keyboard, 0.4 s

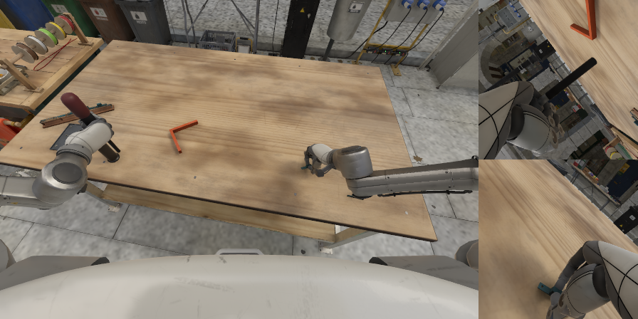R 277 661 378, -1 100 0, -24 0 97, 0, tips 18 41 122, 19 61 124, 7 48 69, -11 46 62. L -453 425 397, -71 9 70, -71 -12 -70, 0, tips 24 -69 112, 22 -45 68, 6 -43 69, -11 -41 63. Base. Head 0 58. Camera 679, 0 85 53, 100 0 0

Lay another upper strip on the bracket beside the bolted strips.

R> a1 r6
